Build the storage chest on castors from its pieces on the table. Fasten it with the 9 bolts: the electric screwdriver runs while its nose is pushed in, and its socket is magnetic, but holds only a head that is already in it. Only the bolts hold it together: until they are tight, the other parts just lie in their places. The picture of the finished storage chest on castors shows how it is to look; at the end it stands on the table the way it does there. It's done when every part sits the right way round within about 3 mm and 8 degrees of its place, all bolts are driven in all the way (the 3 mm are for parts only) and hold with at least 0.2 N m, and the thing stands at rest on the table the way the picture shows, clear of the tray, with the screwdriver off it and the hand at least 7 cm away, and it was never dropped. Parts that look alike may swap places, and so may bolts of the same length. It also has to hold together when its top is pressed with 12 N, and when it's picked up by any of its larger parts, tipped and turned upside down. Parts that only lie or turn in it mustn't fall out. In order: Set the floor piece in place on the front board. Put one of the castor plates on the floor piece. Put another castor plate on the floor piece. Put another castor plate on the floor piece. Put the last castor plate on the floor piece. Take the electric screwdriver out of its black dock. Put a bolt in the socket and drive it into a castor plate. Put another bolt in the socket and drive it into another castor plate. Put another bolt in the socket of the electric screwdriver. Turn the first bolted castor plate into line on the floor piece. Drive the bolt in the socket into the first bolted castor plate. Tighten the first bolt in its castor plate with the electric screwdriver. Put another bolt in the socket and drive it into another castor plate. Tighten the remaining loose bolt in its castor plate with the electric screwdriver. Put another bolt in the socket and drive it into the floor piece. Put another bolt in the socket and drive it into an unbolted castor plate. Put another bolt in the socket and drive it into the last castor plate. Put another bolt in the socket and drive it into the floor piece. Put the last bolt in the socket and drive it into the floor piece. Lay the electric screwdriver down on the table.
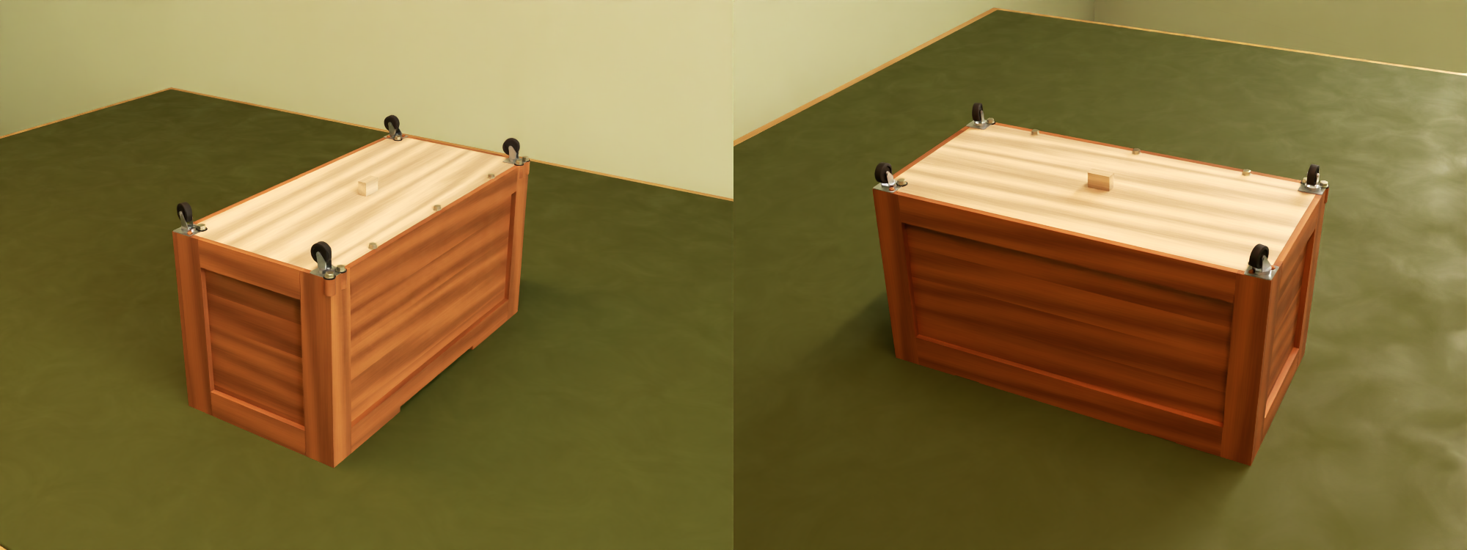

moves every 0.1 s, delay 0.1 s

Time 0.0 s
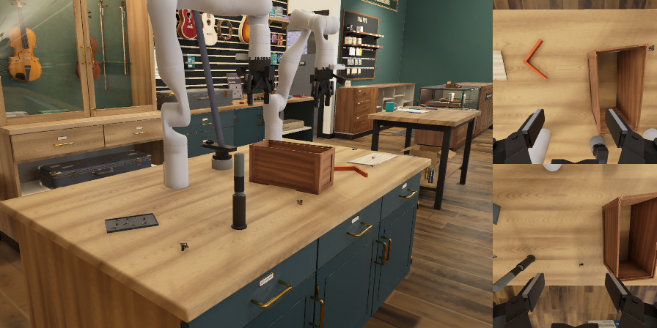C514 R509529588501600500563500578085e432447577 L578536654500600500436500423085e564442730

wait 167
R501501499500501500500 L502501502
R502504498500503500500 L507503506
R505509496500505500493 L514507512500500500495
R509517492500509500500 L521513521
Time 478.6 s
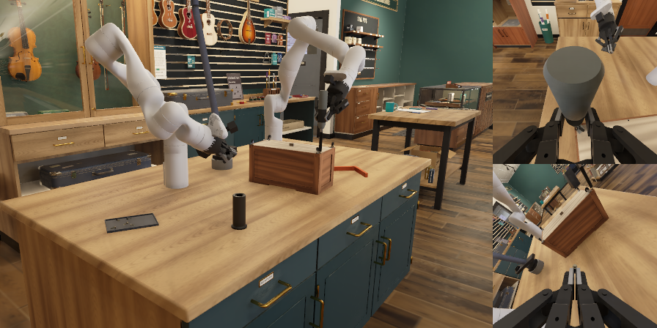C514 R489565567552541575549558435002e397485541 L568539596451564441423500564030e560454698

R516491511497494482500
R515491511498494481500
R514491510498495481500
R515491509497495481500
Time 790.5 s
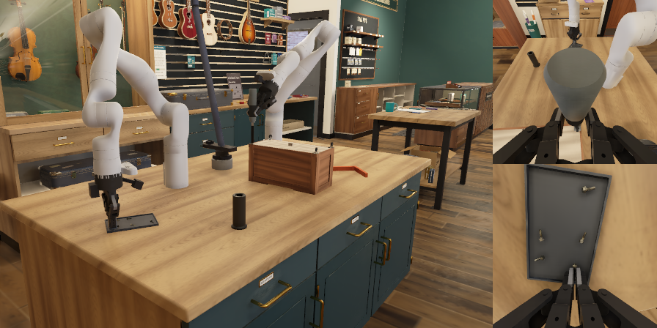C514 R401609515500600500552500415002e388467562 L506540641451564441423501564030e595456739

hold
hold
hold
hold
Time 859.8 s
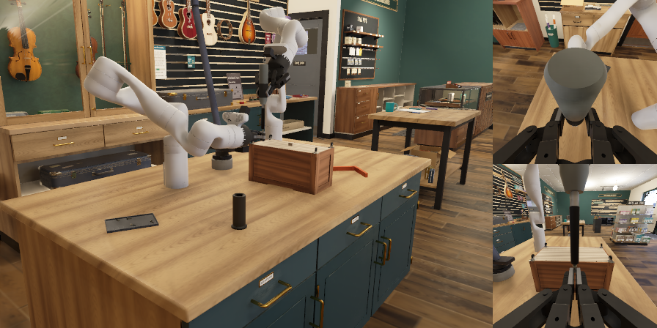C514 R512553584557511582582499443002e399506529 L515517586460565435415500553030e528444712

hold
hold
hold
hold
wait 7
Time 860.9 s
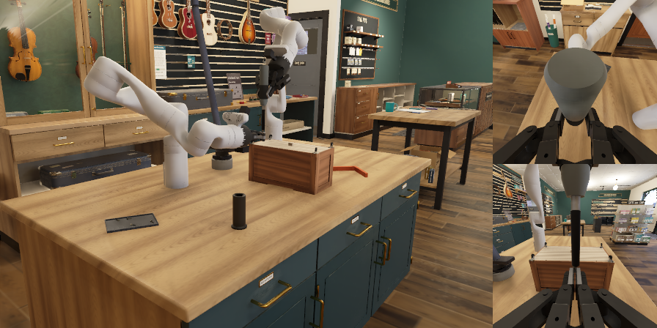C514 R512554584557511582582499443002e399506529 L515518586460565435415500553030e528444712

hold
hold
hold
hold
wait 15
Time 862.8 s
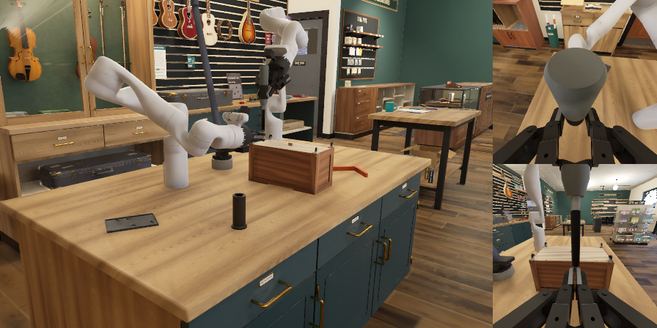C514 R512554584557511582582499443002e399506529 L515518586460565435415500553030e528444712

hold
L500501501
hold
L499501502
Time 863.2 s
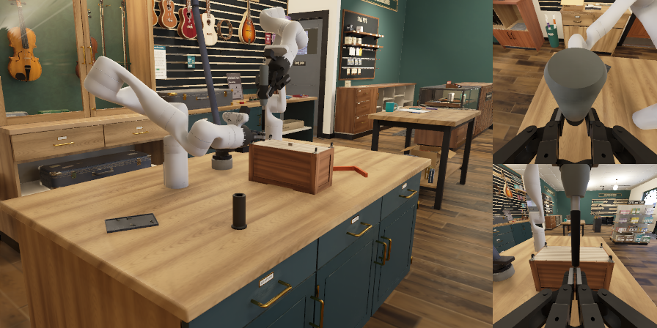C514 R512554584557511582582499443002e399506529 L515518586460565435415500553030e528444712

hold
L499500501
L500500501501500500500
hold
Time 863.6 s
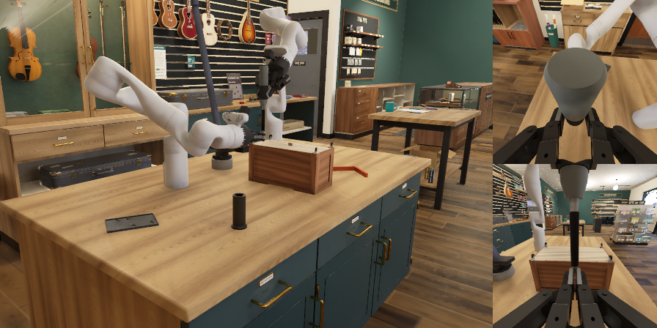C514 R512554585557511582582499443002e399506529 L515518586460565435415500553030e528444712

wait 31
L500501500
L500502501
L500504501
L500505500
R500498500 L500506499
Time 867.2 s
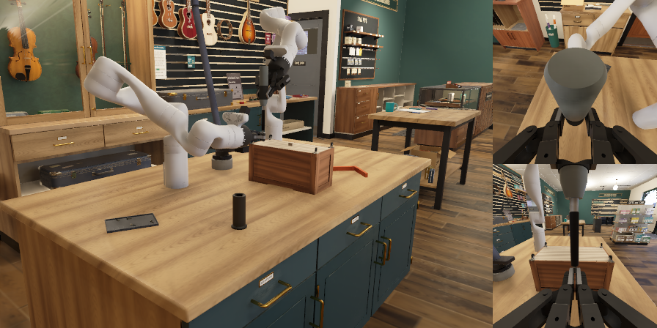C514 R512554584557511582582499443002e399506529 L515518586460565435415501553030e528444712

L500507499
L500506500
hold
L499505500
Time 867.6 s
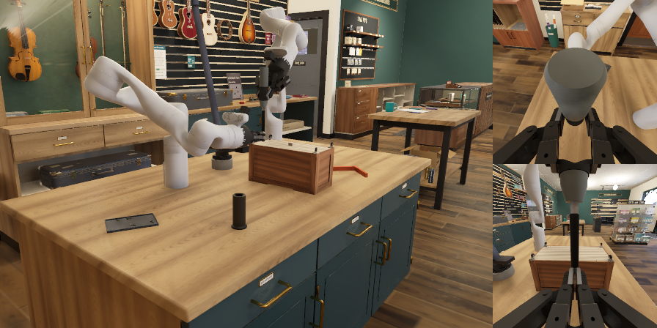C514 R512554584557511581582499443002e399505529 L515519586460565435415500553030e528444712

hold
L499504500
L500502500
L500500501
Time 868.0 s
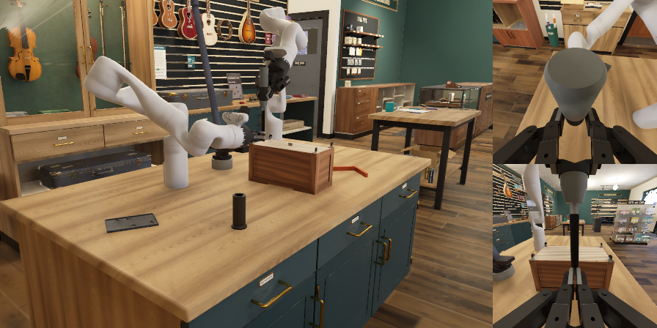C514 R512554584557511581582499443002e399505529 L515520586460565436415500553030e528444712

L500498501
L500499501
hold
hold
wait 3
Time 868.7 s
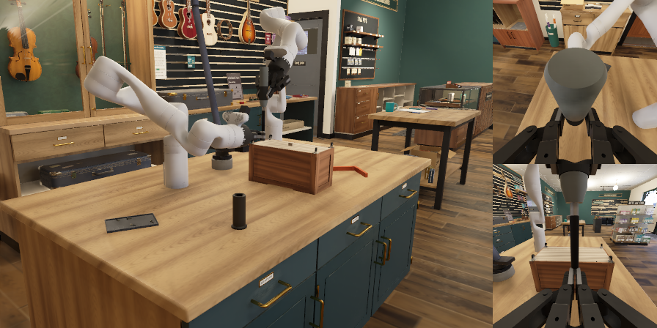C514 R512553585557511582582499443002e399506529 L515519586460565435415500553030e528444712

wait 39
R500500500500500500503 L500499501
L500498501
hold
hold
R498501497 L502496500
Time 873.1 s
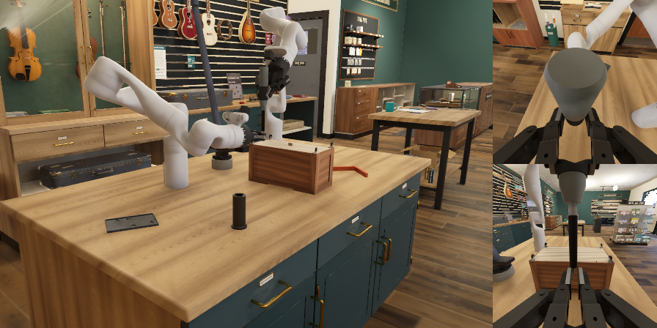C514 R512553584557511582582499443008e399506529 L515519587460565436415500553030e528444712

R494501493 L504493501
R487502486501500503500 L513494506500501500500
R480503481502501508500 L525500513500503500500
R478506478502502513500 L538509519500504500500
